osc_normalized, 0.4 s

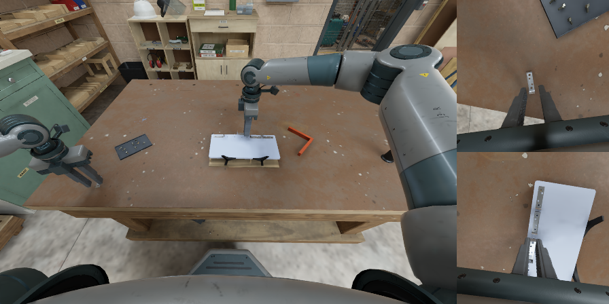R 651 -71 77, 0 0 -100, -100 0 0, 13. L 411 518 33, 0 1 -100, 35 -94 0, 28. Base. Camera 132 4 557, 64 1 -77, 2 -100 0

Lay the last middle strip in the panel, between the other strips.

[-0.006, -0.025, -0.014, -0.016, 0.002, 0.000, 0.84, 0.004, 0.021, -0.081, 0.000, 0.000, 0.000, 0.56, 0.000, 0.000, 0.000]
